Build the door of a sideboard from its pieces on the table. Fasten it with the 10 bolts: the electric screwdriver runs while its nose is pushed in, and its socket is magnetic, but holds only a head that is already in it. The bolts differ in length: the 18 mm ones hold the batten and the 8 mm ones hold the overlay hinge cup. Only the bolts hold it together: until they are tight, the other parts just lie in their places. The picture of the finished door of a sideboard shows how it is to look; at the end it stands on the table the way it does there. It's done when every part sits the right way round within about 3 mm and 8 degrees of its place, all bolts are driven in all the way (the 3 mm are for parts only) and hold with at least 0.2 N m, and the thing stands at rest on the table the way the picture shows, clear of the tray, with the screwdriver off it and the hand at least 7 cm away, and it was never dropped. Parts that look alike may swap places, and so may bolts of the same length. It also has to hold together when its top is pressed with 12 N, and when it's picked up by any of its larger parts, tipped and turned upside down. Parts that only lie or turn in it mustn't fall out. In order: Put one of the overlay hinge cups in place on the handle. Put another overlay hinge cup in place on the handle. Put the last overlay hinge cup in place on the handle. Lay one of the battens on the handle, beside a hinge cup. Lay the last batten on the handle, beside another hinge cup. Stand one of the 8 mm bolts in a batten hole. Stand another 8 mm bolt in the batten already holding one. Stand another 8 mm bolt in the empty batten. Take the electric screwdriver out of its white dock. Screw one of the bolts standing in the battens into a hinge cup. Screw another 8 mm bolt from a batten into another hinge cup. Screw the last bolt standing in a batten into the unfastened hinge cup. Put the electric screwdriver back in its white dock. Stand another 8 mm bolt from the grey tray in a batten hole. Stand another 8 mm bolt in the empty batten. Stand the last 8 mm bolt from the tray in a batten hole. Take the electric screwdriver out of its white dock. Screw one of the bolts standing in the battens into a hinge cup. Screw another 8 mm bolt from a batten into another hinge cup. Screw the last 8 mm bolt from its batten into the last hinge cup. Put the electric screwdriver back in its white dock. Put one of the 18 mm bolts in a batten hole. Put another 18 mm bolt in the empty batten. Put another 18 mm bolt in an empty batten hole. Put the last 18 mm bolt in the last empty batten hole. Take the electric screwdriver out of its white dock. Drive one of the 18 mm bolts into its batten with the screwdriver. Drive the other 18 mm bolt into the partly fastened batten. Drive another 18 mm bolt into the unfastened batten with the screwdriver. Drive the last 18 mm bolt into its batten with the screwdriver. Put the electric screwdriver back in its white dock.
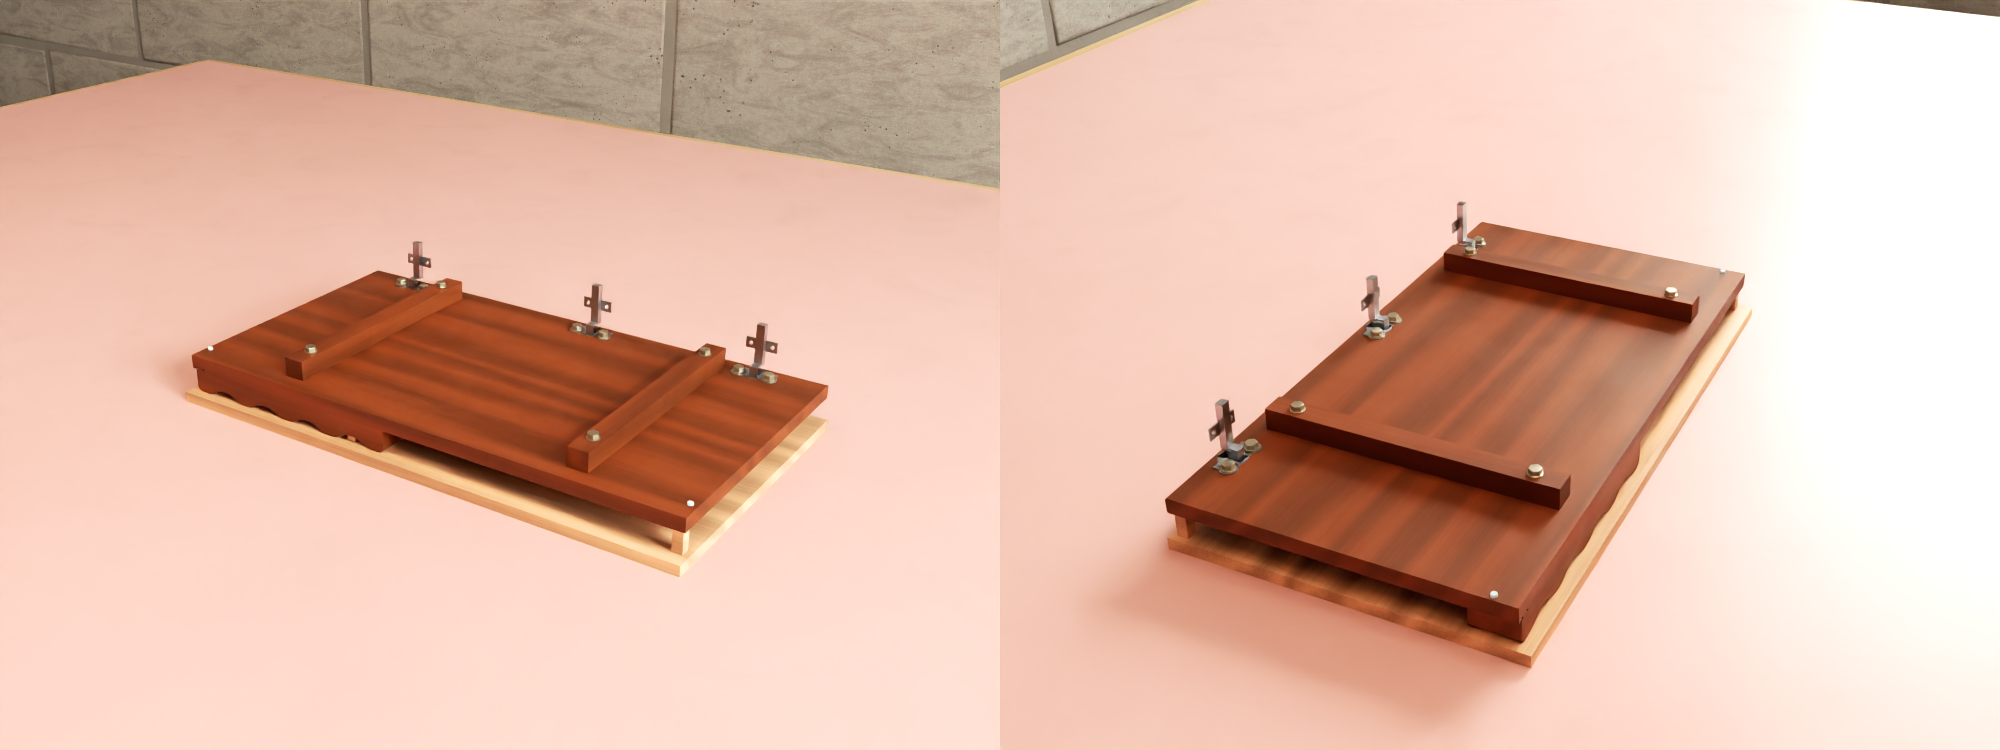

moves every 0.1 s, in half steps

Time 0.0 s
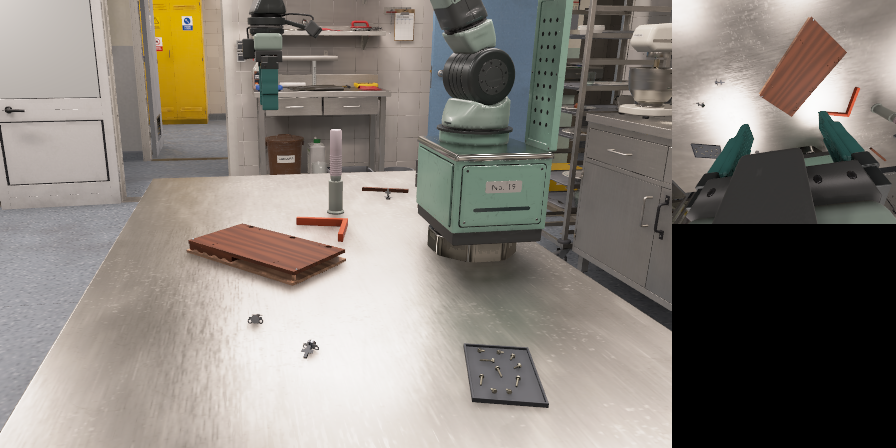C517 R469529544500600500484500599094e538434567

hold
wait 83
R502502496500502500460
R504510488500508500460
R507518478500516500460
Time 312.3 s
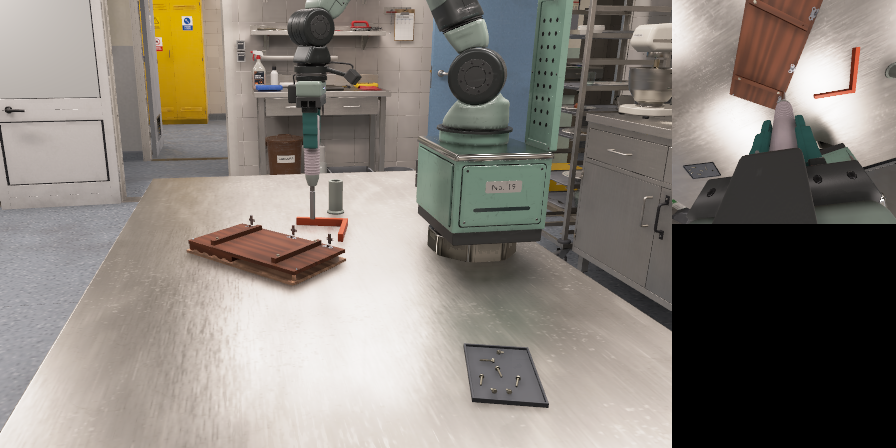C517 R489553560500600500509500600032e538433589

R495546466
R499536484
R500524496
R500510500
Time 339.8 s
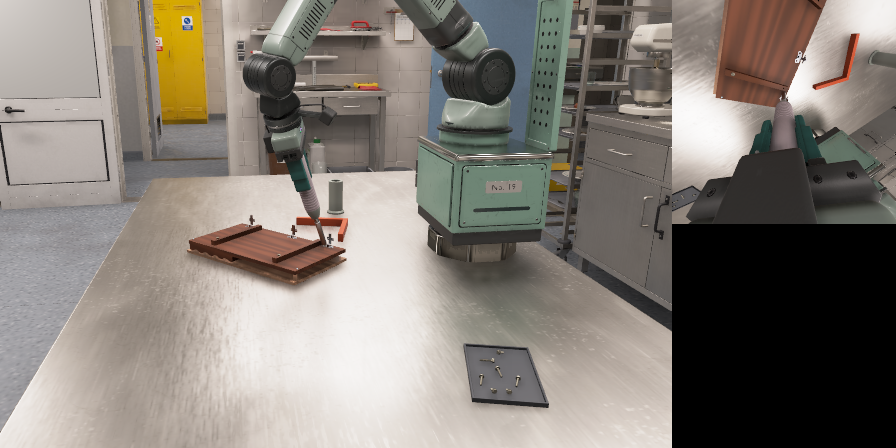C517 R486567544524591532504466594032e518452553

hold
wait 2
R500492500498500500500
R502484504496500502500
R508476512492500508500
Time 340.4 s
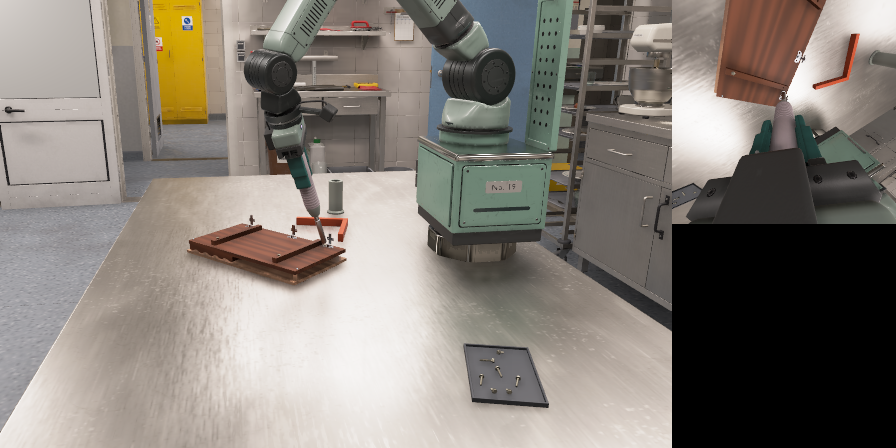C517 R486566545523592530504468595032e519451554

R513470517486500511500
R502462506484500511500
R480456487486500511500
R457462468483500513500
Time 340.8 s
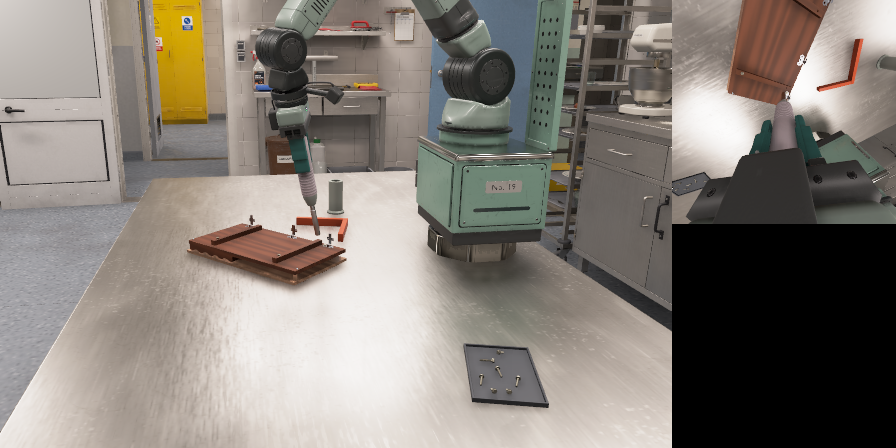C517 R485558544515597520507479597031e526443560

R444474456479500517500
R440486456477500517500
R447494460479500515500
R459506470481500513500
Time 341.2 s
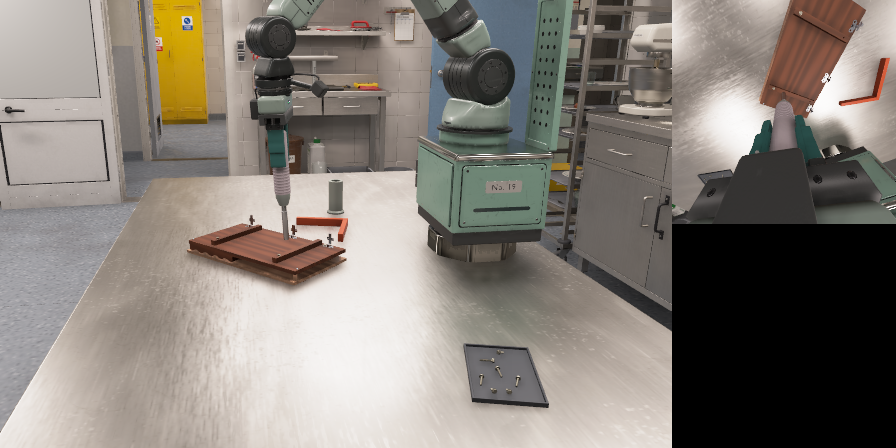C517 R473556536504600505508495600032e525443562

R471516477488500512500
R484518487494500506500
R494512494
R500506500
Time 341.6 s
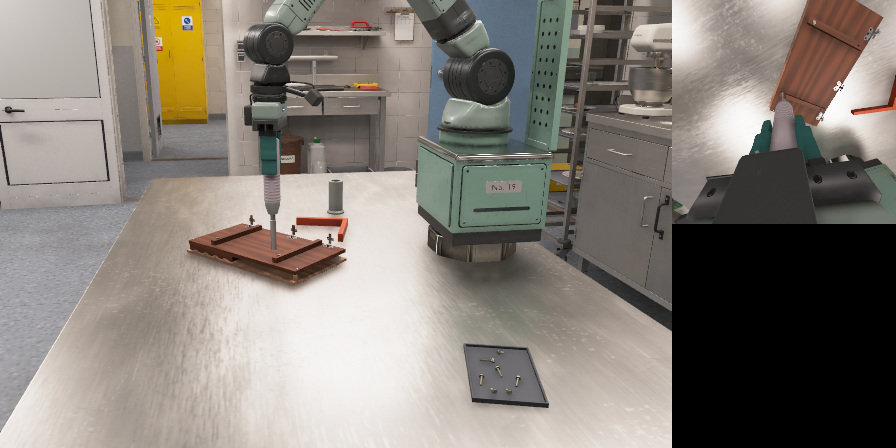C517 R470559534500600501508499600032e523445562

hold
R500500500498500500500
hold
R500498500
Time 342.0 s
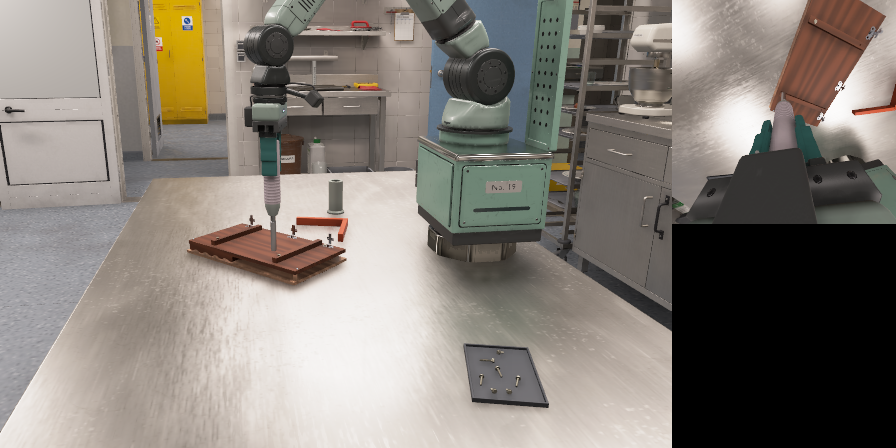C517 R471560534500600500508500600032e523445562

hold
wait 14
R504500500
R508500500
R510502500
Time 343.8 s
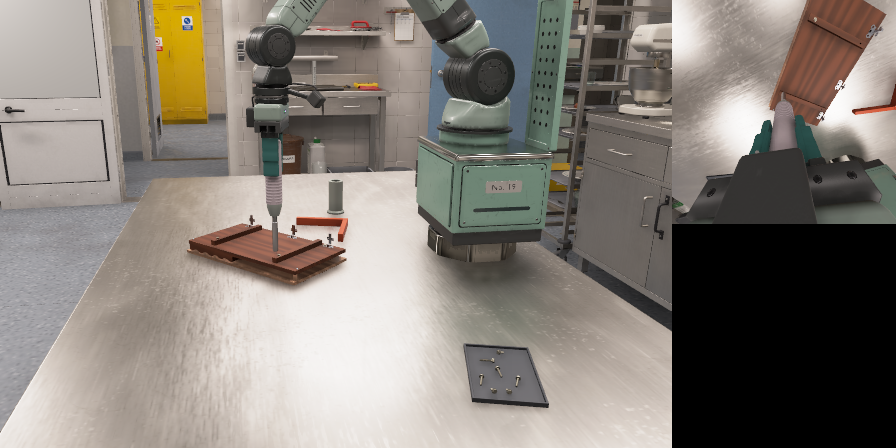C517 R472560534500600500508500600032e523445562

R510502500
R510504500
hold
R500502500
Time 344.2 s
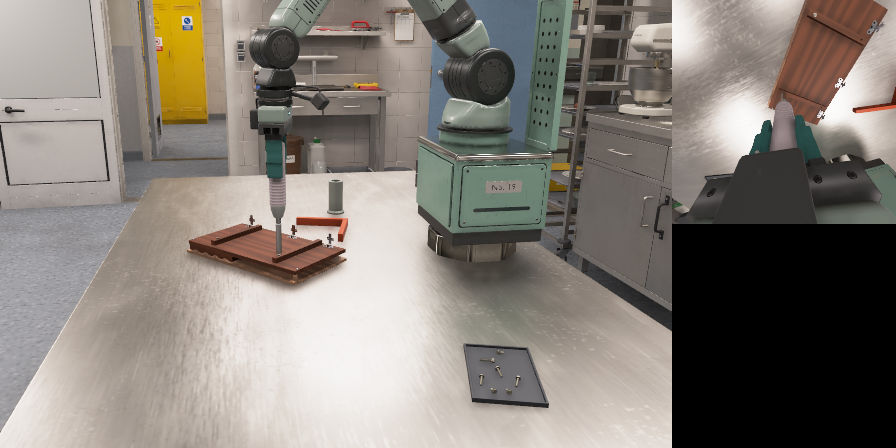C517 R473561534500600500508500600032e523444562

hold
R500502500
hold
hold
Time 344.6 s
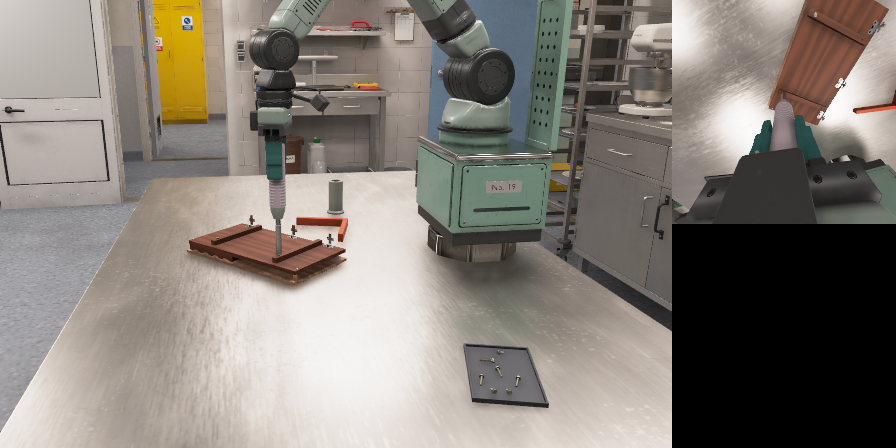C517 R473562534500600500508500600032e523445562

R500500500
hold
R500502500
hold
R500500500
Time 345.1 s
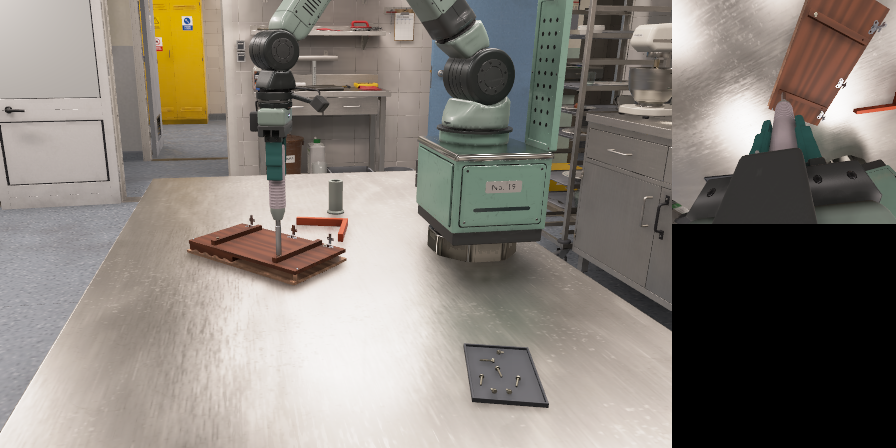C517 R473562534500600500508500600032e523445562

R500498500
hold
hold
hold
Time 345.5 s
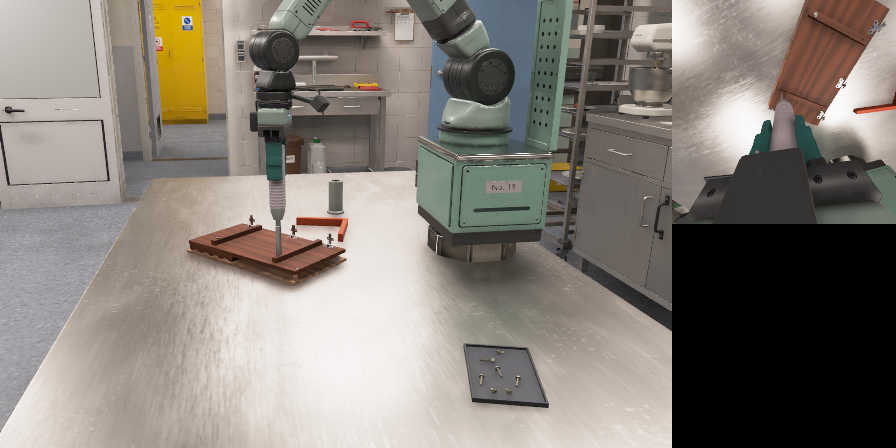C517 R473562534500600500508500600032e523445562

hold
hold
hold
R500502500
R500506500
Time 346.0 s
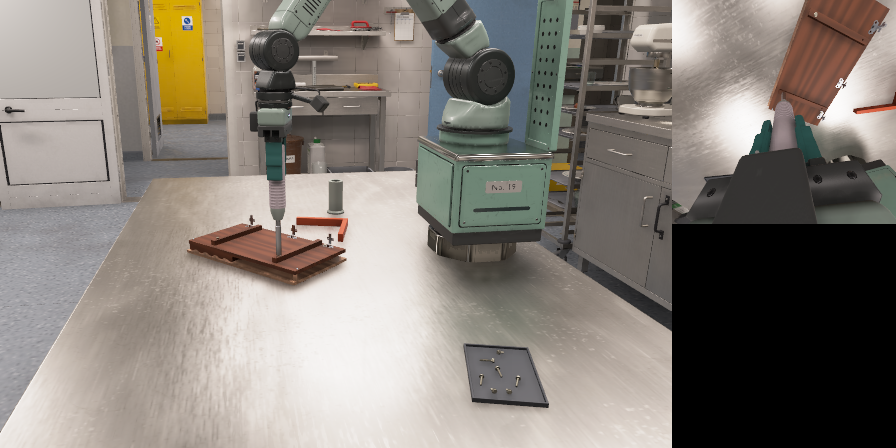C517 R473562534500600500508500600032e523445562

R500508500
R500508500
hold
hold
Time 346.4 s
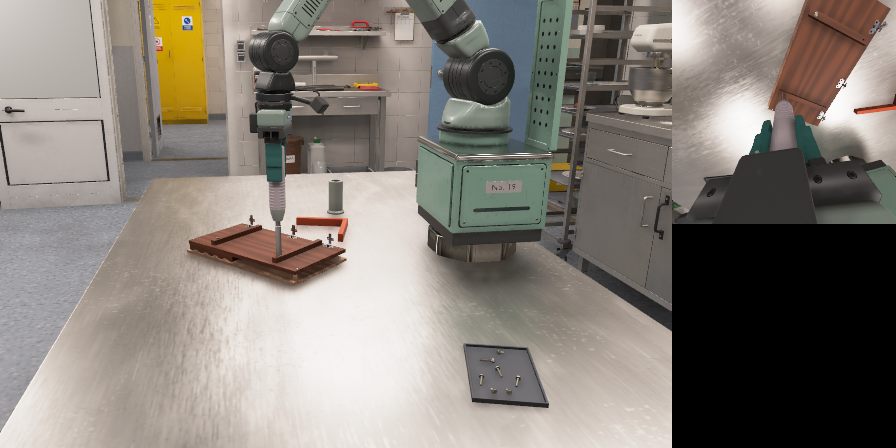C517 R473562534500600500508500600032e522445562

hold
hold
R500502500
R500500500
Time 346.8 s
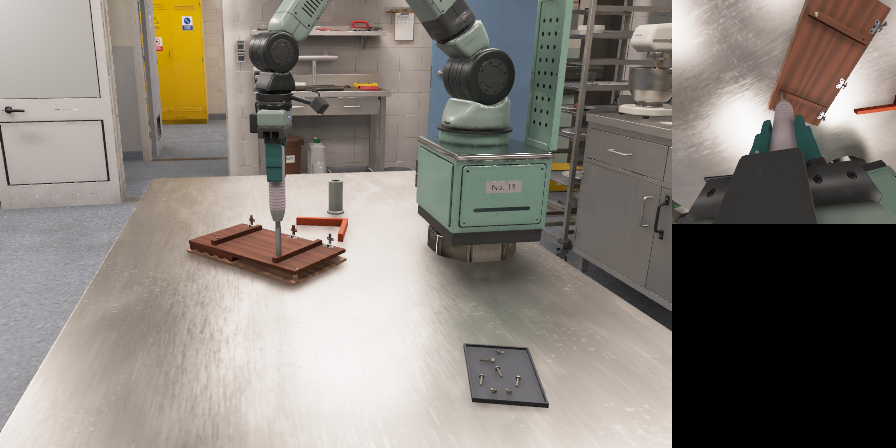C517 R473562534500600500508500600032e522445562

hold
hold
hold
hold
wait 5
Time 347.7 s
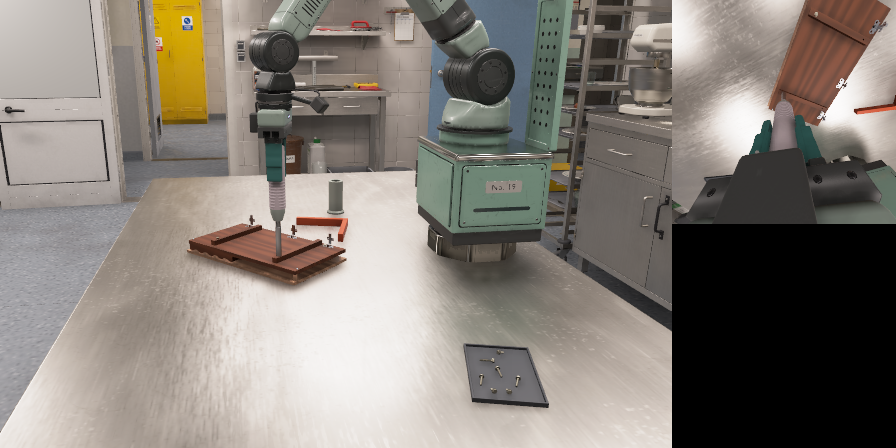C517 R473562534500600500508500600032e522445562

R500494500
R500486500
R500476500
R500474500
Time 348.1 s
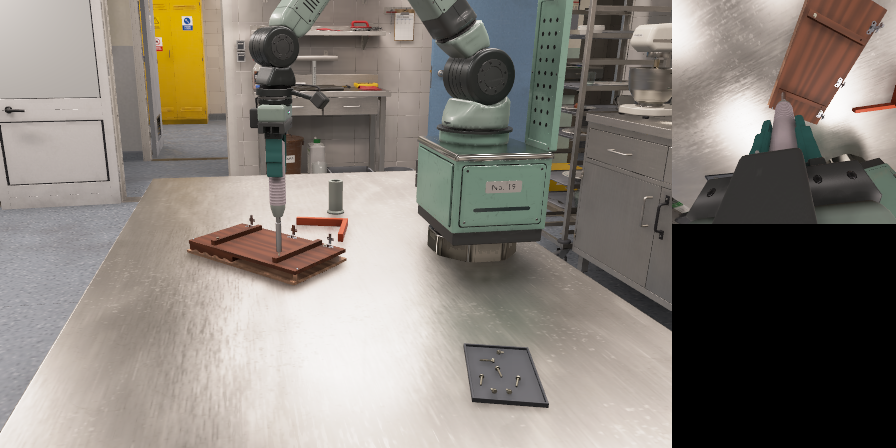C517 R473560534500600500508500600032e524444562

R498474500
R498476500
R499478514
R503484534
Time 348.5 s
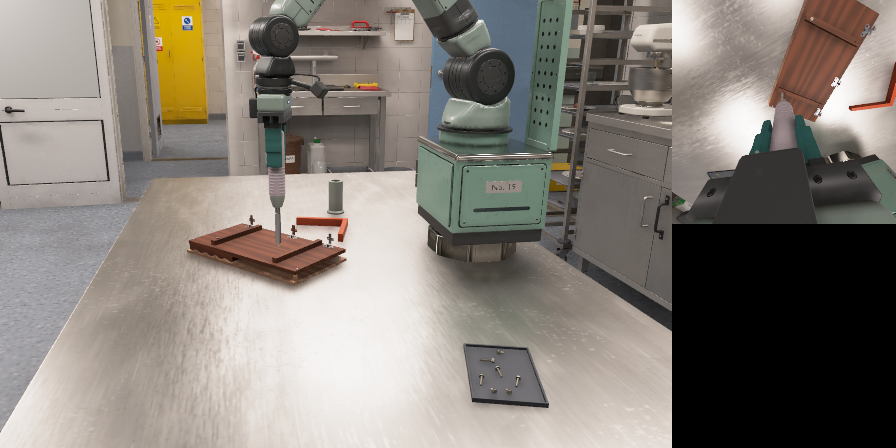C517 R473555535500600500508500600032e526442564

R504490560
R503492576
R505496590
R505498592
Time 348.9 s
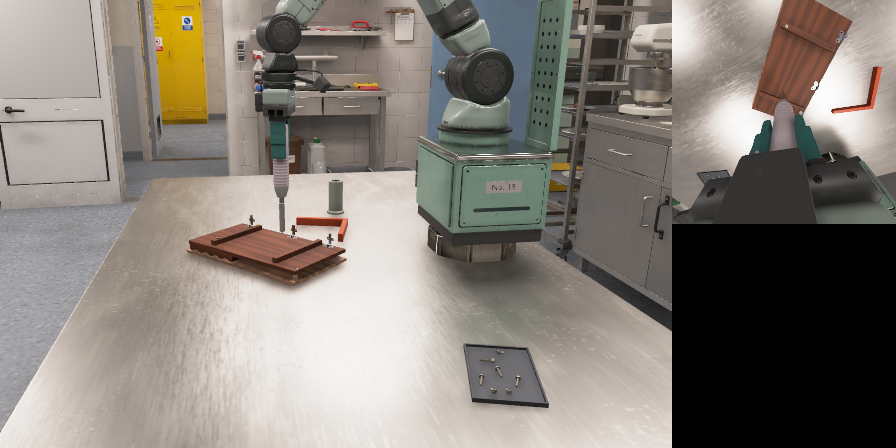C517 R474555551500600500508500600032e529439571

R505500594502500500500
R505500590
R505506578
R504512564
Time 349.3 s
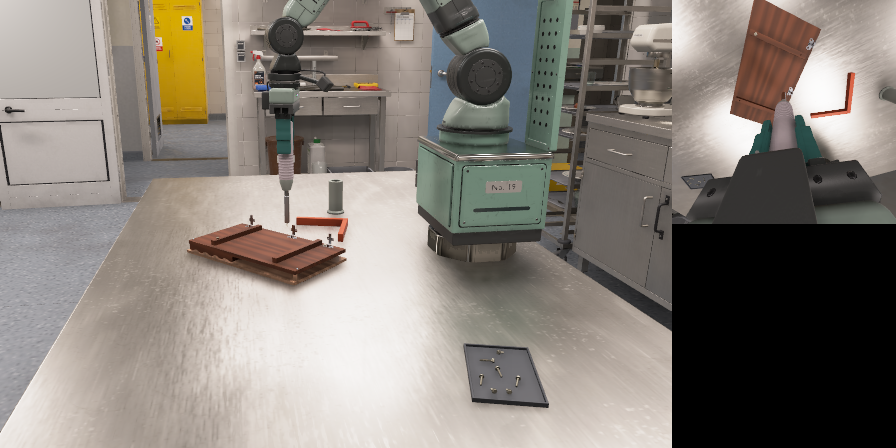C517 R475556569500600500508500600032e530437578

R503518540
R499522518
R500520502
R500516498
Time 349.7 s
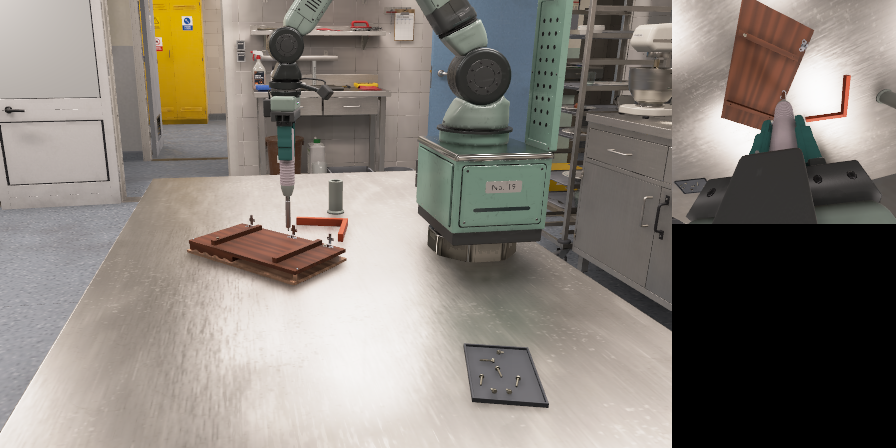C517 R475560572500600500508500600032e528439580

R500508498
hold
hold
R500498500
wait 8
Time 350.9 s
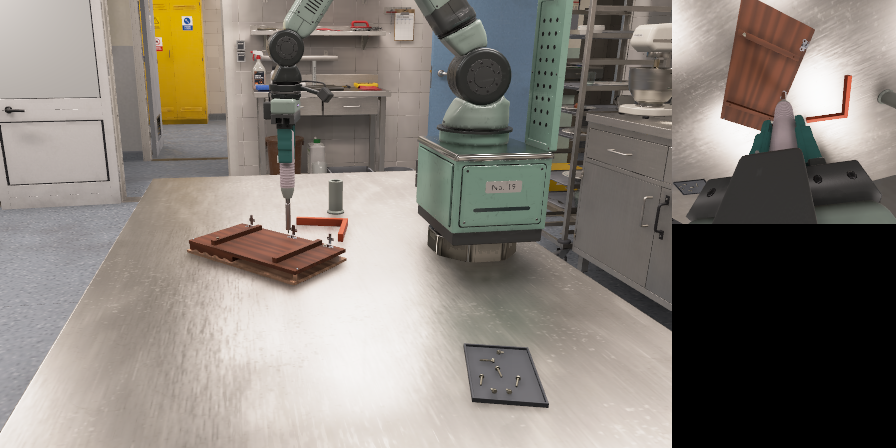C517 R475561572500600500508500600032e527439580

hold
hold
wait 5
R500500500
R500506500
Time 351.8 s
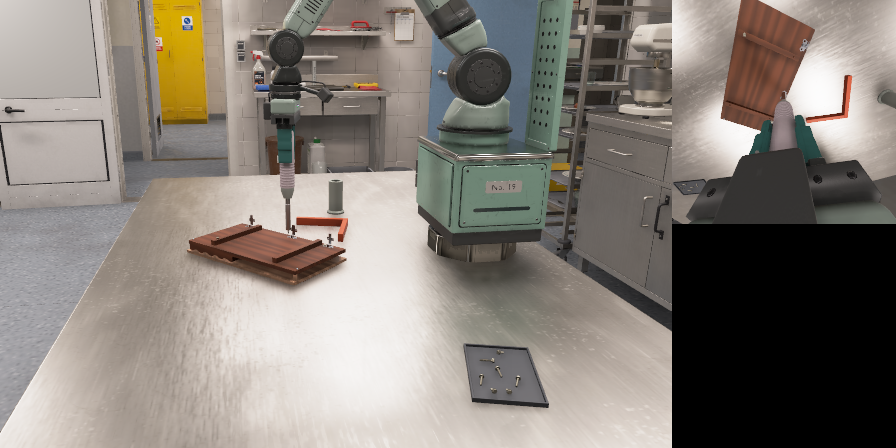C517 R475561572500600500508500600032e527440580

R500510502
R500510502
R502506502
R502504500
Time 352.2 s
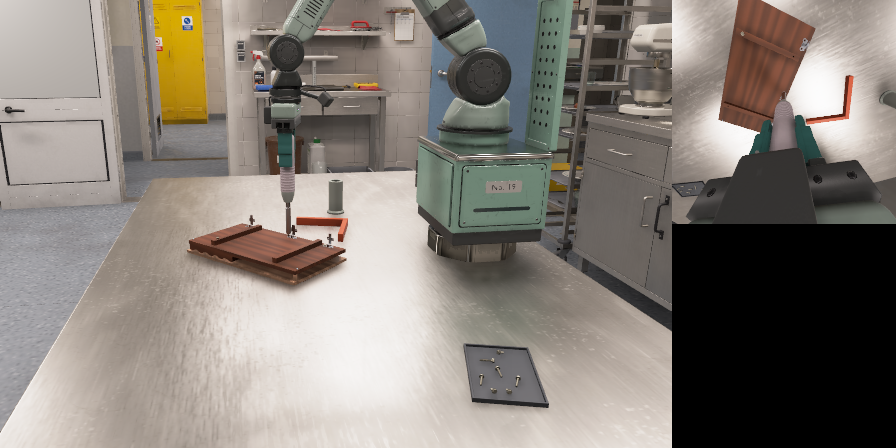C517 R475563573500600500508500600032e525441580

R500504500
hold
R500502500
R500502500
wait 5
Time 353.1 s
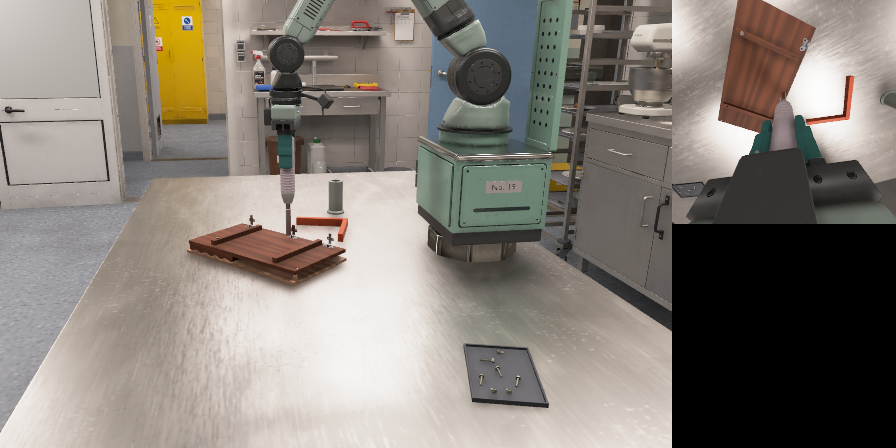C517 R475564573500600500508500600032e525441580

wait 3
R500504500
hold
R500506500
R500508500
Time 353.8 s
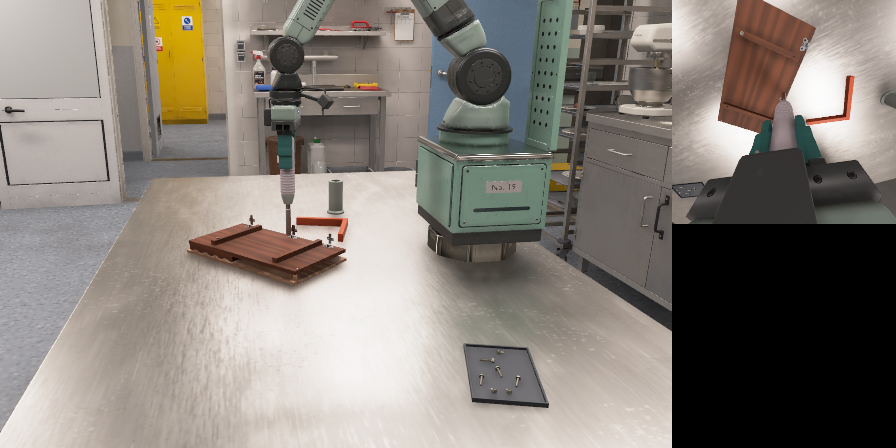C517 R475564573500600500508500600032e525441580

R500510500
R502508502
R502506502500500502500
R500504502
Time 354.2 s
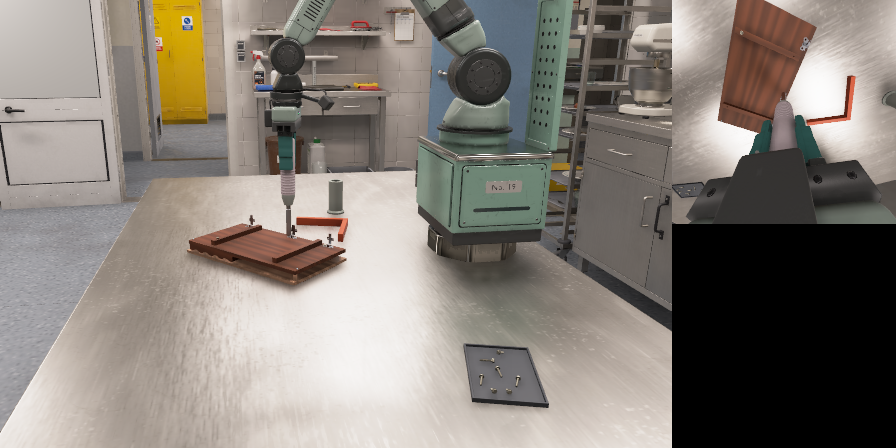C517 R475565573499600500508500600032e524441581

hold
R498504500
hold
R498504498
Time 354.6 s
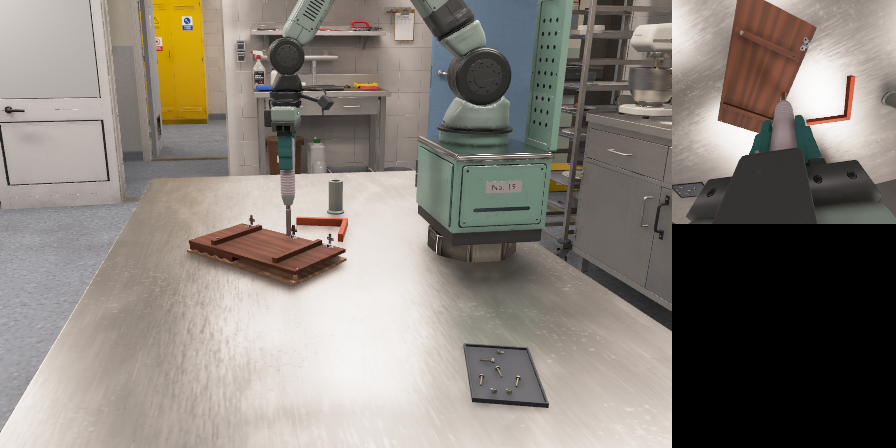C517 R475565572500600500508500600032e524441580

hold
hold
R500504500
R502504502
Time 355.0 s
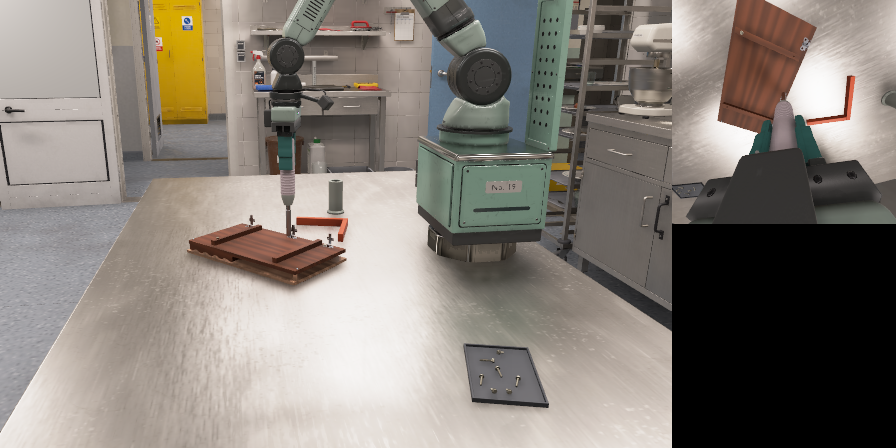C517 R475565572500600500508500600032e524441580

hold
R500506502
hold
hold
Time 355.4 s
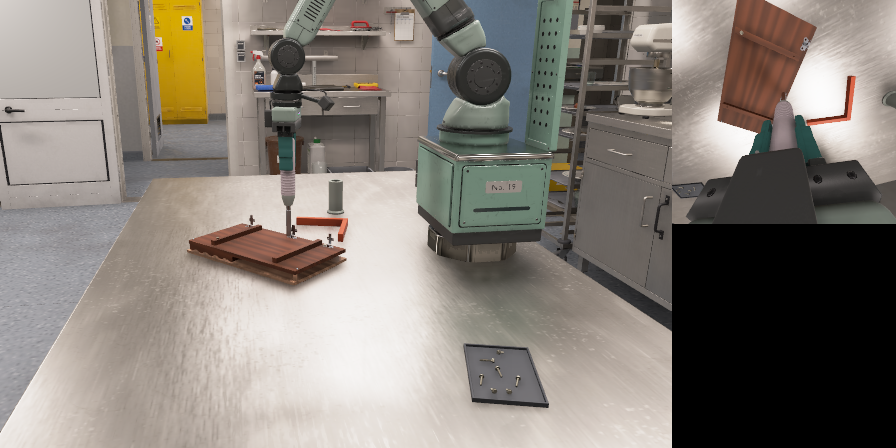C517 R475565573499600500508500600032e524441580

hold
hold
R498502500
hold
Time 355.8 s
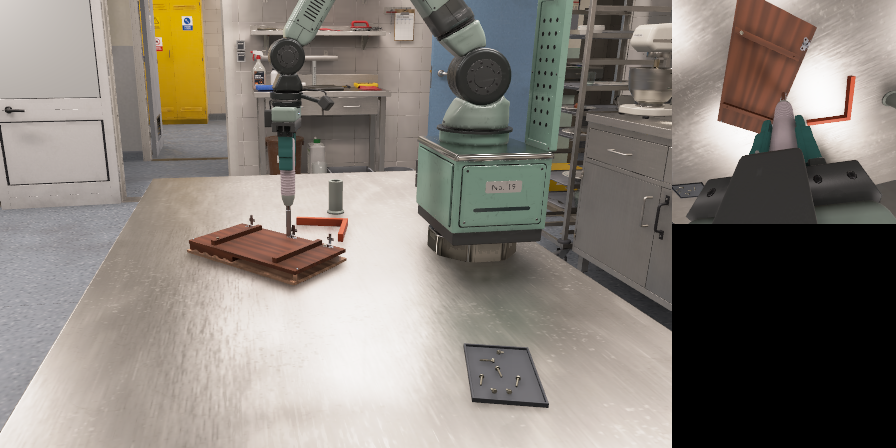C517 R475565573500600500508500600032e524441580

hold
R500502500
hold
hold
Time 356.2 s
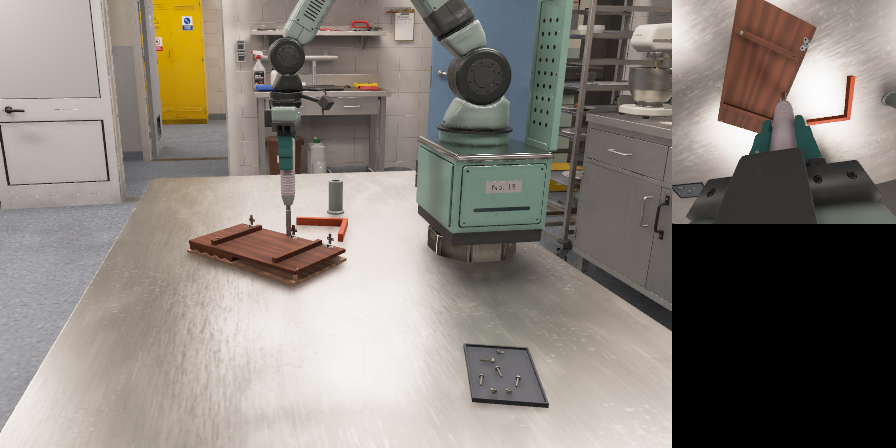C517 R475565572499600500508500600032e524441580

hold
hold
hold
hold
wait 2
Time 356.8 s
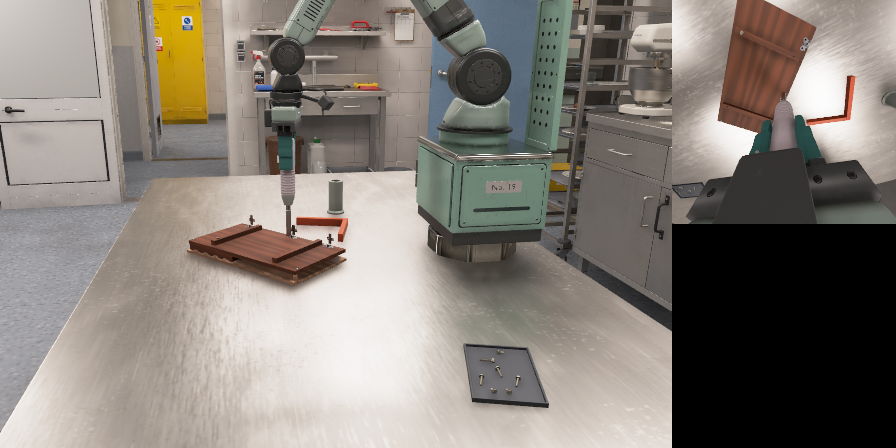C517 R475565572499600500508500600032e524441580

hold
hold
hold
hold
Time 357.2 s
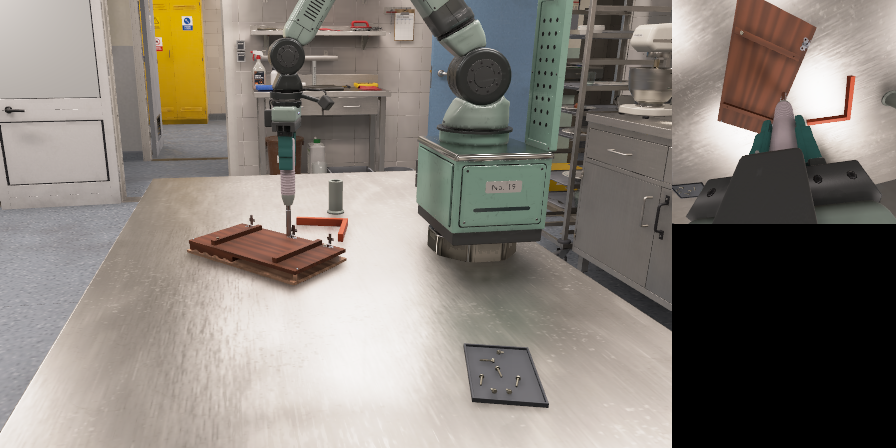C517 R475565572499600500508500600032e524441580

hold
hold
hold
hold
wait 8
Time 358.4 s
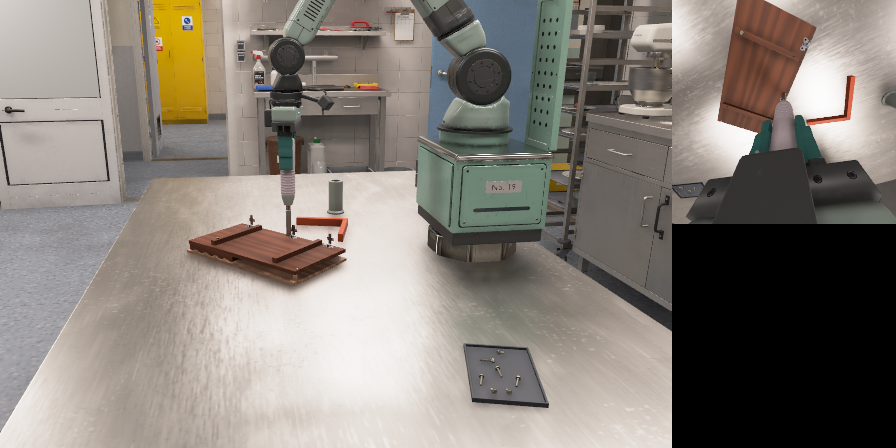C517 R475565572499600500508500600032e524441580

hold
hold
hold
hold
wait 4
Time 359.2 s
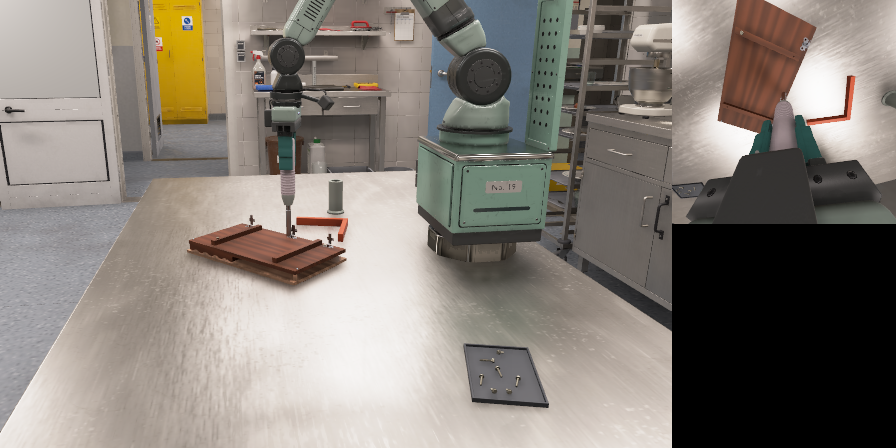C517 R475565572499600500508500600032e524441580

hold
hold
hold
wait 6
R498504500
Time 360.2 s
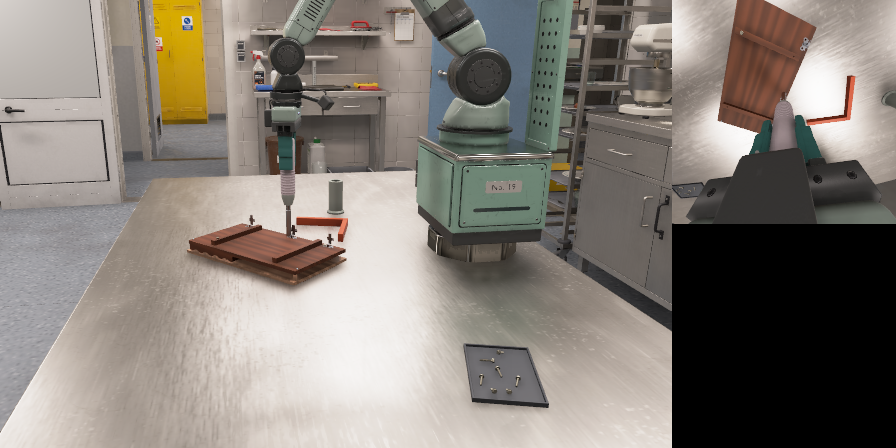C517 R475565572499600500508500600032e524441580

R498506500
hold
hold
hold
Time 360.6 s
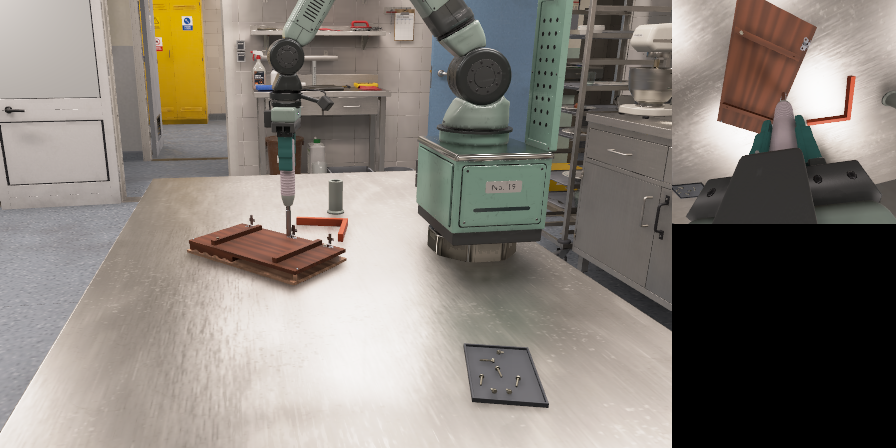C517 R475565572500600500508500600032e524441580

hold
R500506500
hold
hold
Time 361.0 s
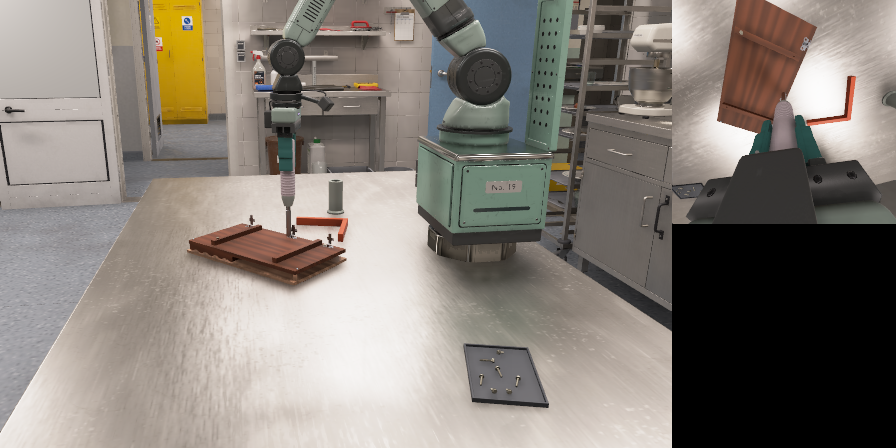C517 R475565572500600500508500600032e524442580

hold
hold
hold
R498506500
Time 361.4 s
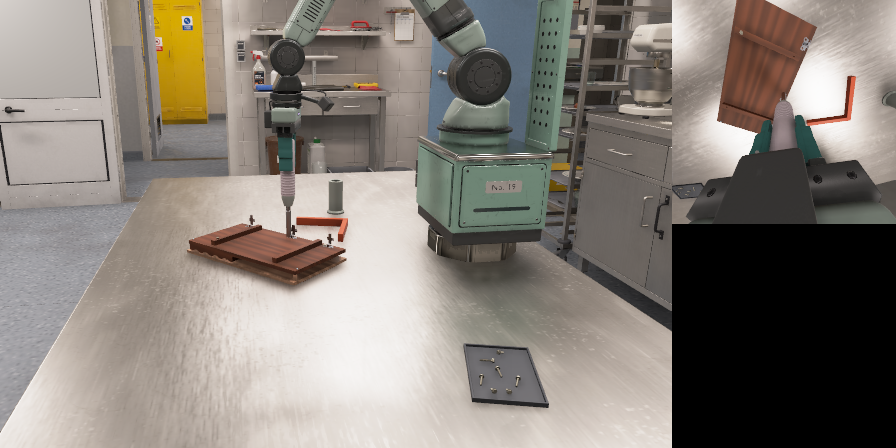C517 R475565572500600500508500600032e524442580

hold
hold
R500504500
hold
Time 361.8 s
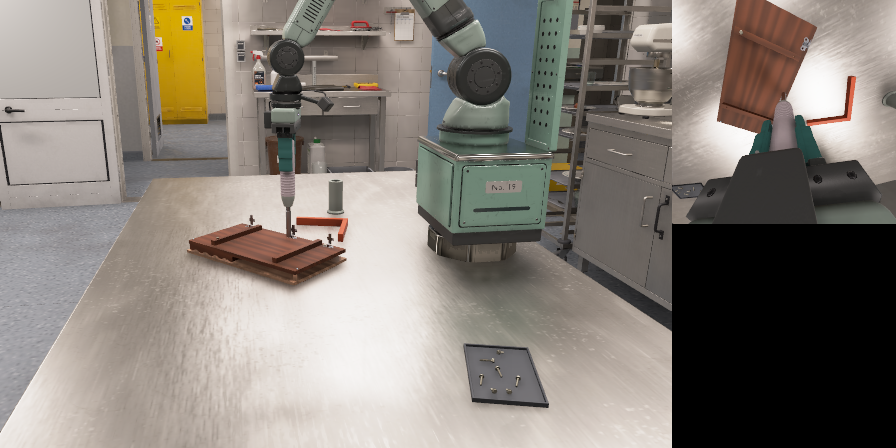C517 R475566572500600500508500600032e524442580

hold
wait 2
Re499502482
hold
hold
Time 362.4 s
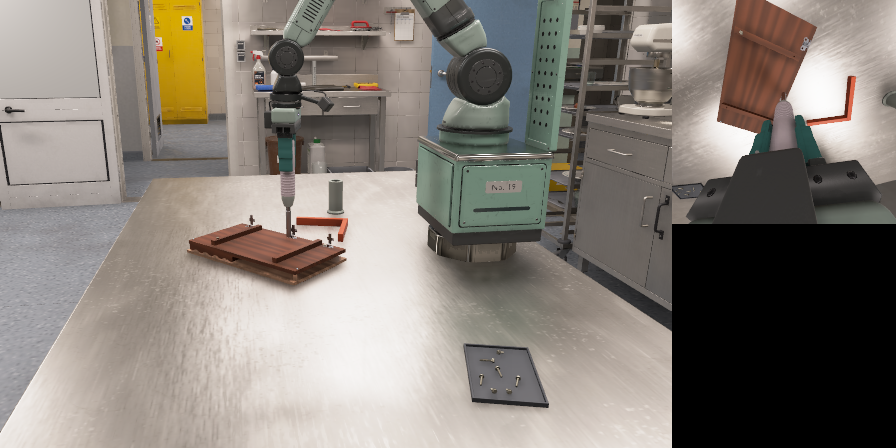C517 R475566572500600500508500600032e524442578

hold
hold
hold
hold
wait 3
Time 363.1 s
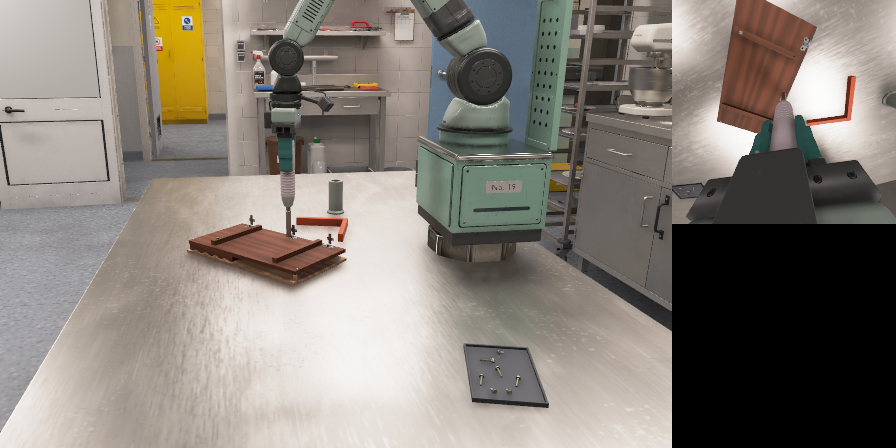C517 R475566572500600500508500600032e524442578

hold
R500502502
R500500502
R498500498502500500500
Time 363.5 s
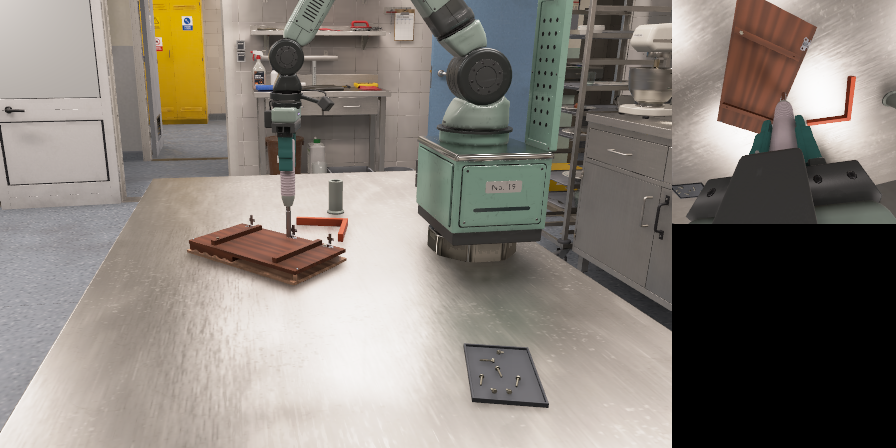C517 R475565573500600500508500600032e524441578

R492500494508500496500
R487500483514500493500
R483502477518500489500
R479504473523500485500
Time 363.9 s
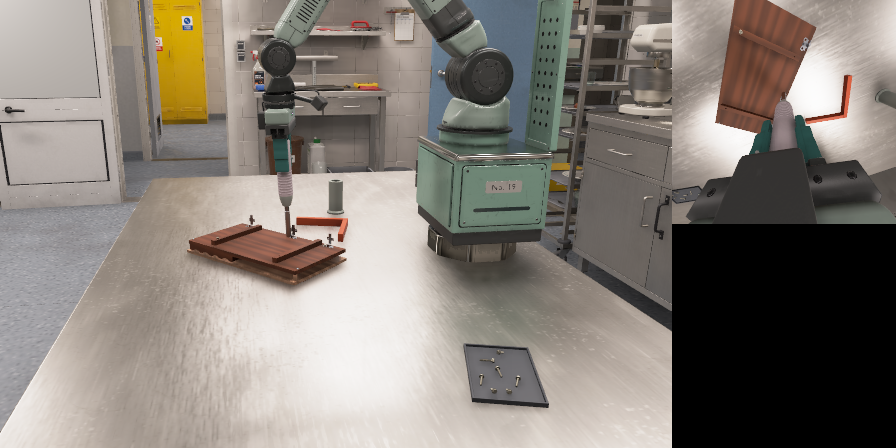C517 R473565569505600508508491599032e521444572

R477506471523500483500
R475508469523500485500
R477510471521500485500
R479510473519500487500
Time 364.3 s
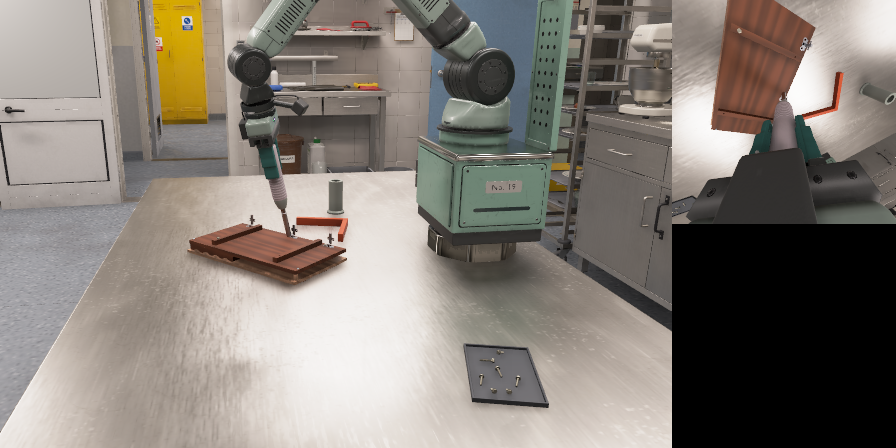C517 R468567563518595525506474596032e514453561

R483510477516500491500
R487506483510500492500
R492500492504500496500
R496496498
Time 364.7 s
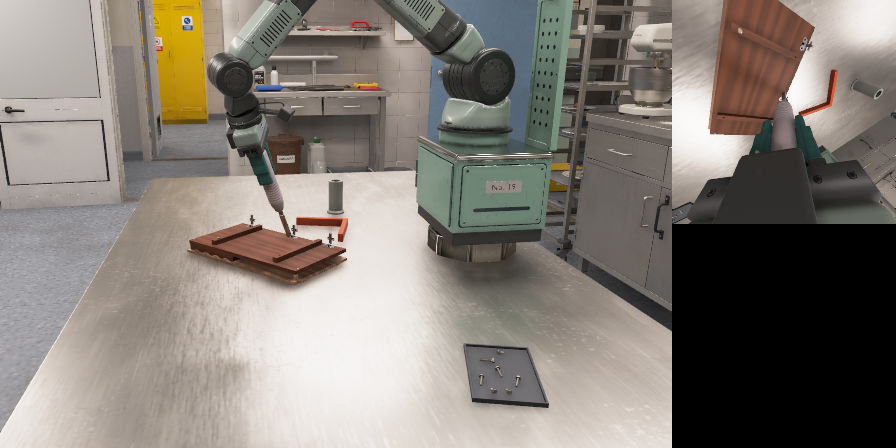C517 R466568560524591532504466594032e510459556

R498494498
R500494498
R500496500502500500500
hold
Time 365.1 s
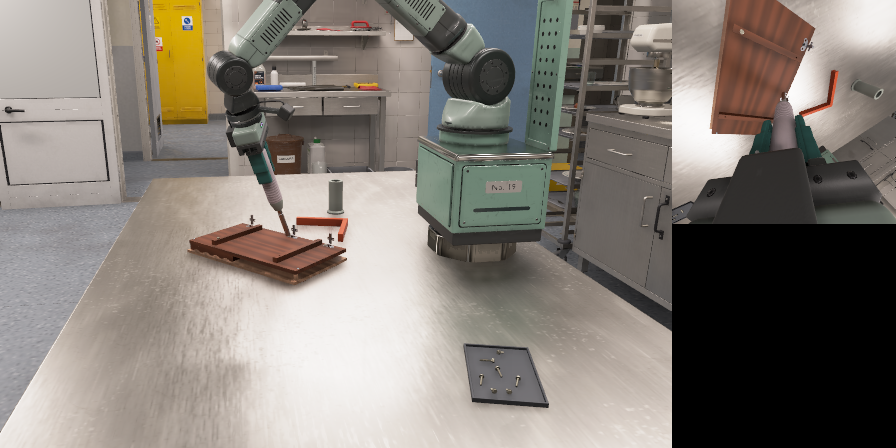C517 R465567560524592532504466594032e510459556

R500498500
hold
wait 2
R502494502
R504486504498500502500
